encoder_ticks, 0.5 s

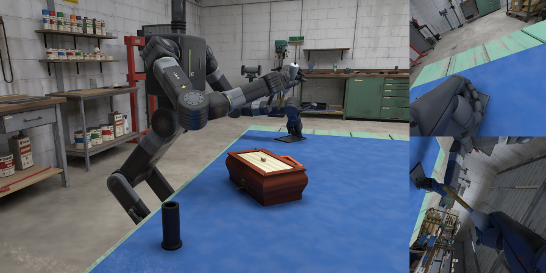R joints 50 37 -53 103 -52 23 43, 518 16 319, 79 61 -11, -56 78 29, 0, tips 18 66 116, 20 78 126, 4 43 122, -12 59 120, -28 65 109. L joints 27 22 -17 79 -11 -98 113, 509 399 0, 26 2 -97, 20 -98 3, 0, tips 18 -36 105, 19 -58 106, 7 -43 71, -10 -41 63, -21 -39 57. Torso joints 313. Base. Camera 580 -1256 401, -34 91 -24, 94 34 -1
2614,2468,1447,3222,1454,2312,2538,0,18,66,116,20,78,126,4,43,122,-12,59,120,-28,65,109,2354,2299,1850,2943,1924,933,3328,0,18,-36,105,19,-58,106,7,-43,71,-10,-41,63,-21,-39,57,313,0,0,2048

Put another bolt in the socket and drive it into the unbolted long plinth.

2619,2469,1442,3221,1454,2311,2545,0,19,85,103,21,73,126,6,34,117,-12,60,120,-28,64,109,2354,2297,1851,2936,1923,941,3330,0,18,-41,103,20,-54,106,7,-43,66,-10,-42,58,-21,-40,53,313,0,0,2048
